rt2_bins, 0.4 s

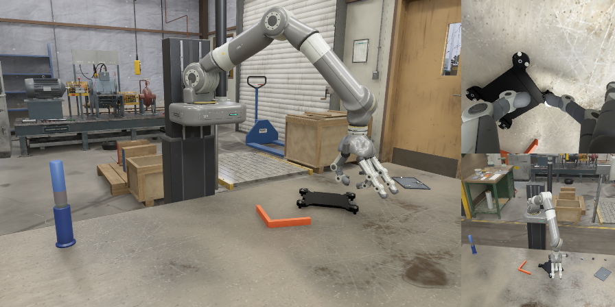R 631 287 73, -1 1 -100, 99 15 0, 26, tips 0 -26 158, 30 124 157, 0 24 160, -30 124 158. Base. Camera 1360 -598 426, -85 48 -22, 49 87 0

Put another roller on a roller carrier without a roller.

0 78 179 137 127 125 150 209 128 128 128 128 128 128 128 128 128 128 128 128 128 128 128
